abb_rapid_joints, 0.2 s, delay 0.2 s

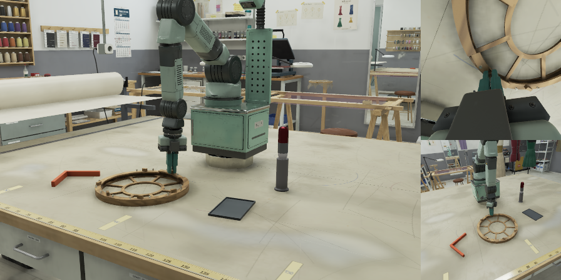R joints 0 50 -4 136 -4 -8 -48, 308 -63 38, 2 -5 -100, 76 -65 5, 7. Camera 1460 827 465, -83 -52 -22, -53 85 0
MoveAbsJ [0.1,50.0,-4.4,136.5,-4.4,-7.6,-47.6], vmax, fine, tool0;
g_MoveTo 6.8;

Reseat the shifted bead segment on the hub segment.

MoveAbsJ [0.2,49.3,-4.3,136.7,-4.5,-7.2,-47.6], vmax, fine, tool0;
g_MoveTo 0.0;
